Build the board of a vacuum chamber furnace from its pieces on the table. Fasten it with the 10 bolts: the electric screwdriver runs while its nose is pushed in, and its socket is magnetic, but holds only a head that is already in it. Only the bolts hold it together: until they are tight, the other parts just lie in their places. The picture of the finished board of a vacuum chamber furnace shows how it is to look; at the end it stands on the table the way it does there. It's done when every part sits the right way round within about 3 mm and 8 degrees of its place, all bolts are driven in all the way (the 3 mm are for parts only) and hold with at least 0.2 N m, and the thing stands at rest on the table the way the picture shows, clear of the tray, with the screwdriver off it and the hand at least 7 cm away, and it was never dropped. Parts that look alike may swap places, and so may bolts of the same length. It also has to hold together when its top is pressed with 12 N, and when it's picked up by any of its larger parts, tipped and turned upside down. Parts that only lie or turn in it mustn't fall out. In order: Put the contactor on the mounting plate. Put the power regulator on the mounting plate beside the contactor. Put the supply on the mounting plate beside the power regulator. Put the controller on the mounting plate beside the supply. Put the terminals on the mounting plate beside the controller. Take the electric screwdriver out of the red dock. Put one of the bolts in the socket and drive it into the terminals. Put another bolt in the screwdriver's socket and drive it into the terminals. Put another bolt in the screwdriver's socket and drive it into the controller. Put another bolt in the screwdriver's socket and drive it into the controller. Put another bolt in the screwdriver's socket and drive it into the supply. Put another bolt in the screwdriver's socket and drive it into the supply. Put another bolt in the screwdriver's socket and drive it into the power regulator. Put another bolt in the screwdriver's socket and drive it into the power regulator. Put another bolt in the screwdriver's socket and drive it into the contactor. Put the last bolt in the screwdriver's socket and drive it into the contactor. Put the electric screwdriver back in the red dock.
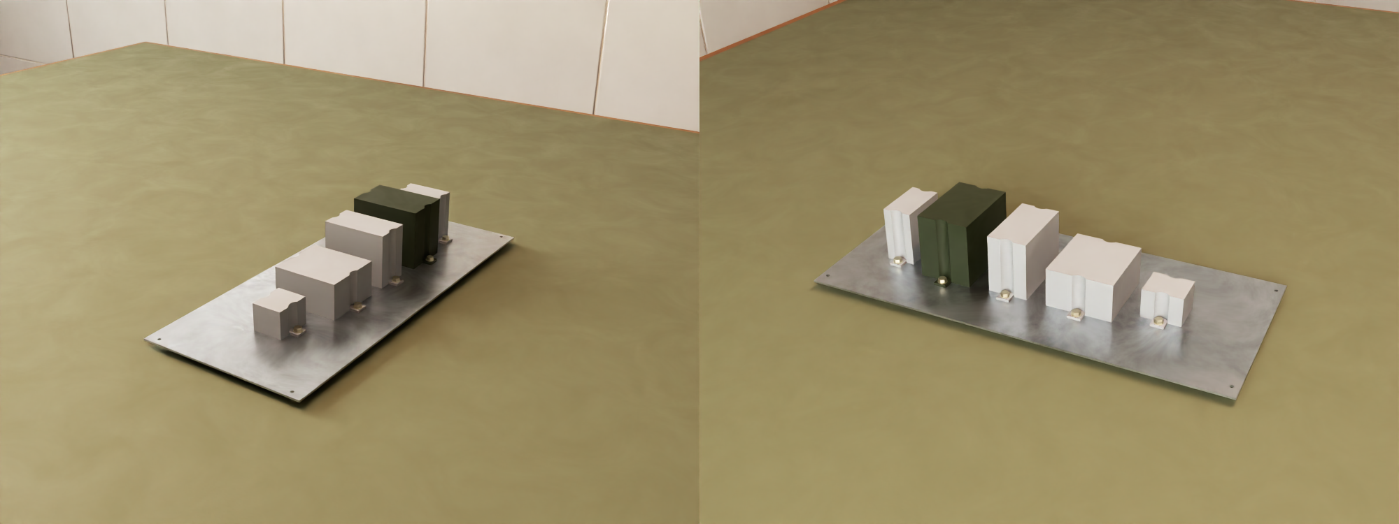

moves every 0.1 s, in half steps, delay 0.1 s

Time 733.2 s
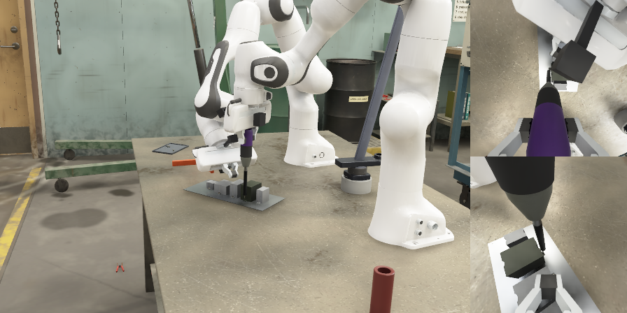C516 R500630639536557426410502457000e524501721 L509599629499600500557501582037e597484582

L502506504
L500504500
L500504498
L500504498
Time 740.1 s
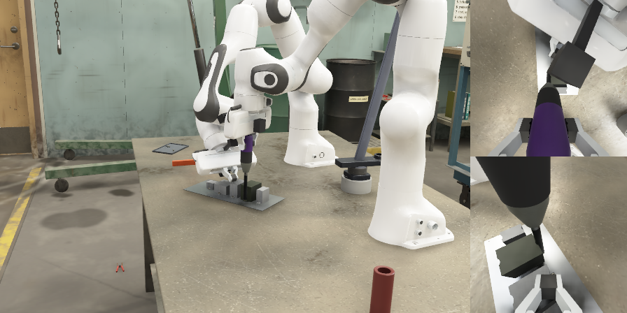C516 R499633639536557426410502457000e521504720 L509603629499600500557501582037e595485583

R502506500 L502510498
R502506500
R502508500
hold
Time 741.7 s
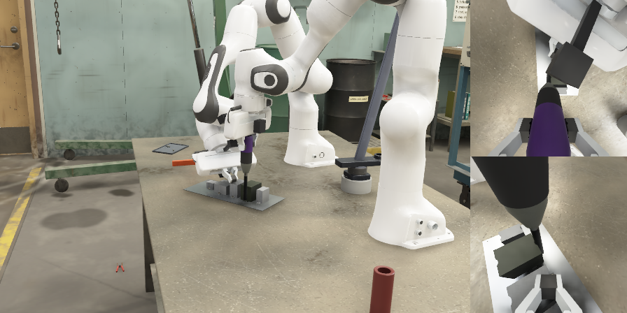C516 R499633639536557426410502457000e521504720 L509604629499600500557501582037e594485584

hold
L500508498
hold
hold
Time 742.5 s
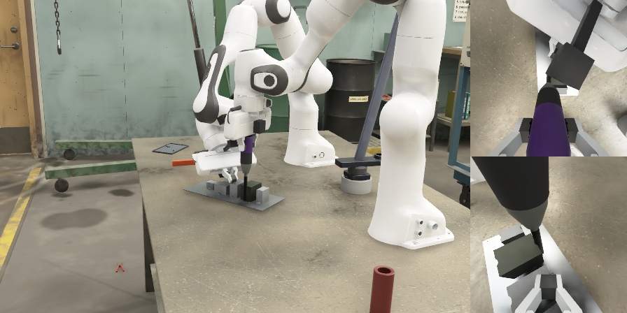C516 R499633639536557426410502457000e521504720 L509604629499600500557500582037e594485584

hold
hold
hold
hold
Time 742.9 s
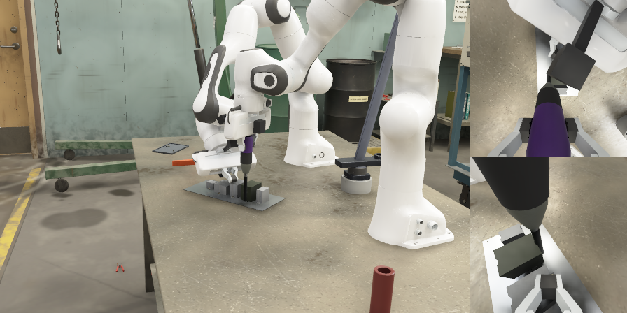C516 R499633639536557426410502457000e521504720 L509604629499600500557500582037e594485584

hold
hold
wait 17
L502502498
L502496498
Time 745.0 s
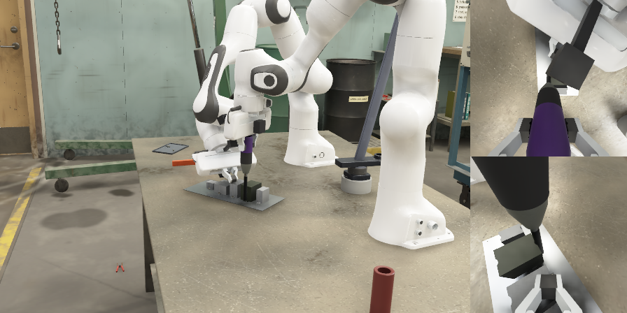C516 R499633639536557426410502457000e521504720 L509604629499600500557500582037e594485583

L502492498
L502488498
L500482500
L500478502
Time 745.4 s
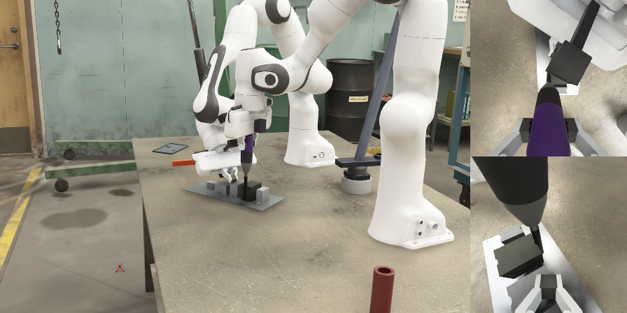C516 R499633639536557426410502457000e521504720 L509602629499600500557501582037e596485583

R502504502 L498478502
R502498502 L498474500
R499492510502498500500 L498464496
R495486518502496500500 L496454496
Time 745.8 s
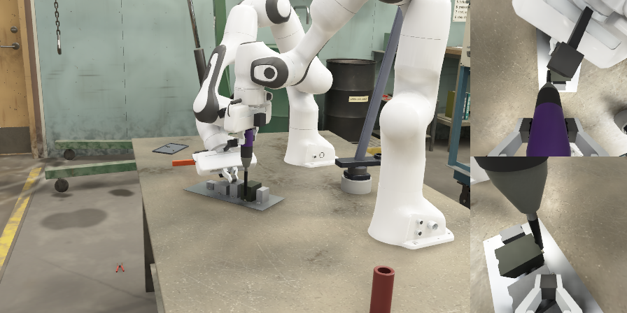C516 R500633639536557426410502457000e522503720 L509597629499600500557501582037e599484581

R485488535504486502500 L496456498
R478492548506474504500 L500464498
R471498564509460507500 L500478498
R468500572511450509500 L500490500
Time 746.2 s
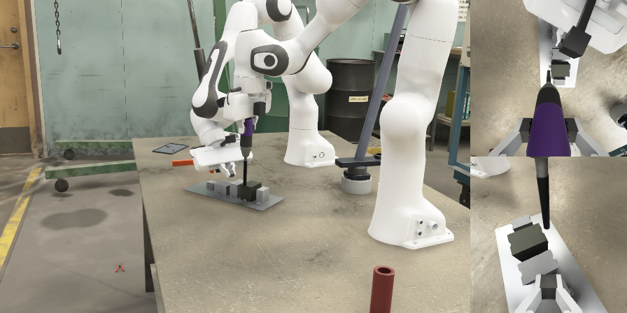C516 R496631648545561434417502445000e522501724 L509589628499600500557501582037e603483579

R466506580511446511500
R465510582509444513500
R463508583509444515500
R461504585509444517500
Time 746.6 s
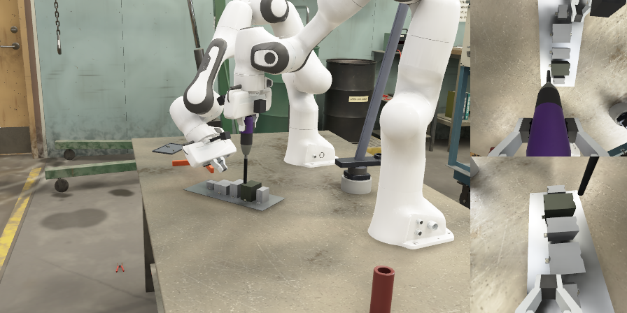C516 R489632665560569461445500416000e520502726 L509589628499600500557501582037e603483579

R461504585507444517500
R463504585505444516500
R463504583505444516500
R461502583503444518500
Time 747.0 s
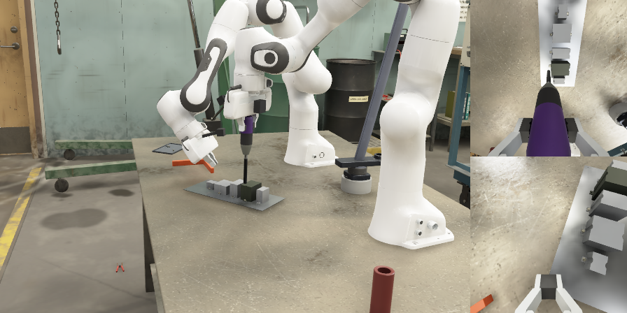C516 R481633684562578489484499401000e519502727 L509589628499600500557501582037e603483579

R461502583501444518500
R461502583499444518500
R461506581497444518500
R460506579497444518500
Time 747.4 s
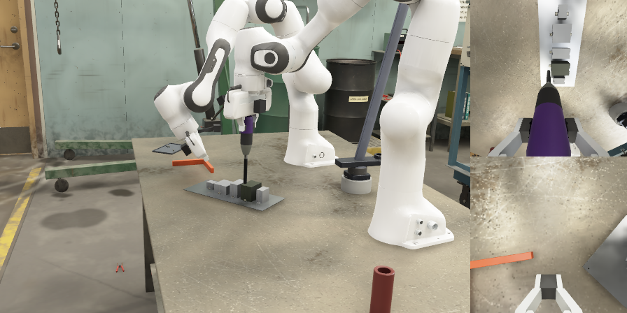C516 R472634704548586514530499405000e521500730 L509589628499600500557501582037e603483579

R458506581495444518500
R458504579491444517500
R460504579489444515500
R460502577489444515500
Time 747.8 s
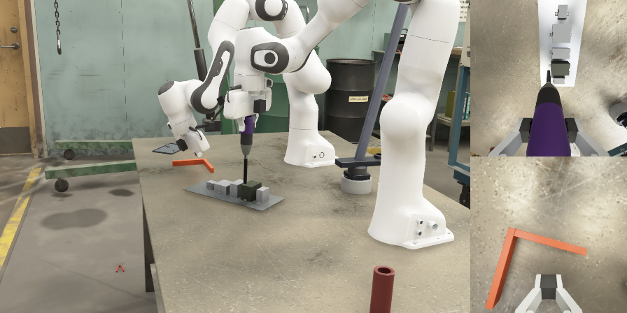C516 R464635719532592524563498422000e522498735 L509589628499600500557501582037e603483579

R460504577489446513500
R458502577487446513500
R458502575485446511500
R460502577483446509514
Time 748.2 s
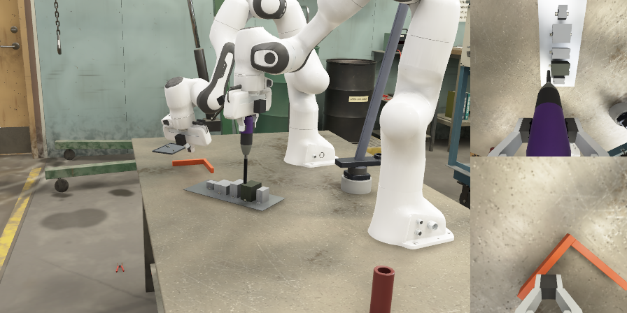C516 R455635736513596524589499455000e522497741 L509589628499600500557501582037e603483579

R462502577483446507512
R460502579483446507500
R460504579484446505500
R462504579482446503500
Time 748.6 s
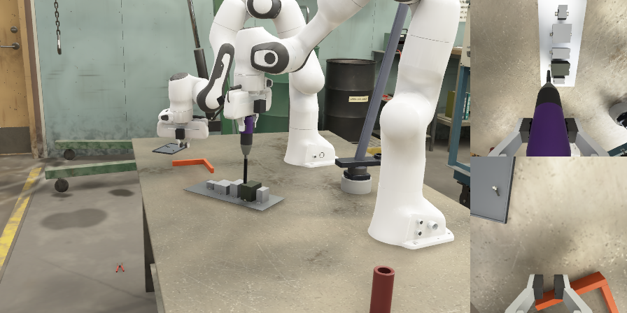C516 R446636753501599515600500496012e520498752 L509589628499600500557501582037e603483579

R464504577482446499500
R464506575484448499500
R469510566486454499500
R474514554488464497500
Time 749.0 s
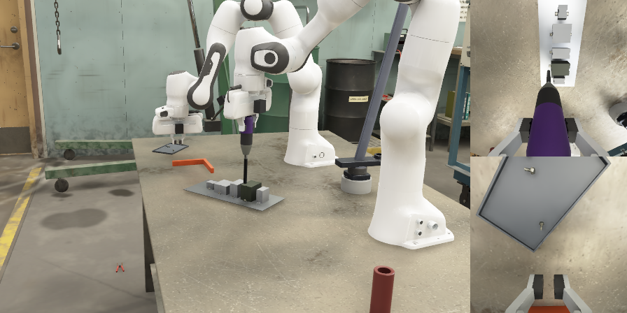C516 R439637769498600502593501536012e517502766 L509589628499600500557501582037e603483579

R483518535492476497500
R493518517496488500500
R498514506
hold
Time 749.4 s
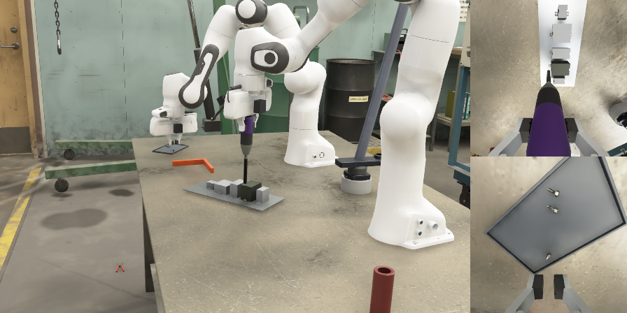C516 R436641776500600497586502550012e514506772 L509589628499600500557501582037e603483579

hold
R500500498500500500500
R500500500
hold
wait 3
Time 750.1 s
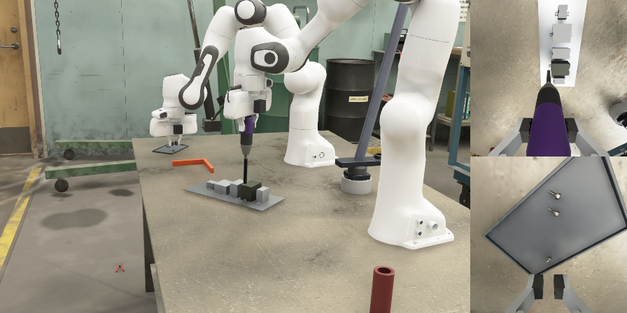C516 R435641776500600497586502550012e514506772 L509589628499600500557501582037e603483579

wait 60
R500502502500506500503 L497494510
R497508508500516500500 L494484528
R495514512500524500496 L492474552
R493518513500528500500 L488464571
R493516511500522500500 L489458585
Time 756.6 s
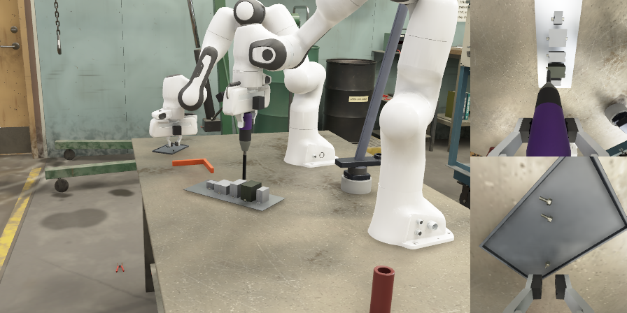C516 R434643778499600497593502536010e512508772 L507584638499600500557501582037e600484582

R497514508500512500500 L487454591
R498510502 L485452593
R500510500 L483454591
R500508500 L483454591
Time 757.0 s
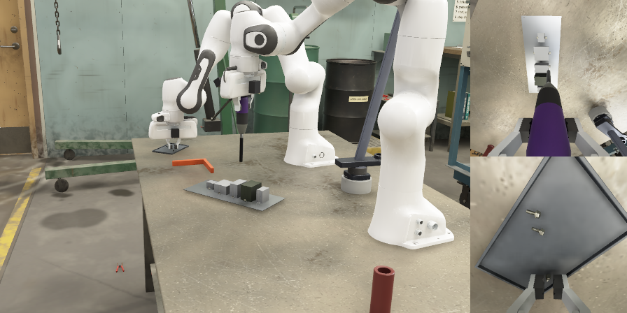C516 R434646779499600497595502530010e510509772 L504574658499600499557501582037e594486588

L483452589
R500504500 L485458585
L488468577
R502504500500500500497 L489484559502500500500
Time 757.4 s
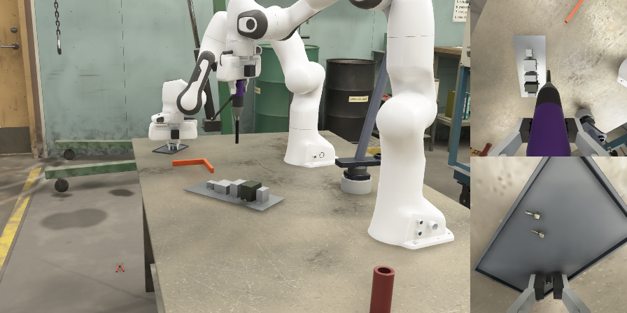C516 R434647779499600497595502531010e510510772 L501566674499600499557501582037e586489595

R500500500500500500504 L493494536
R498500502 L497502518
R494500504
R490500505
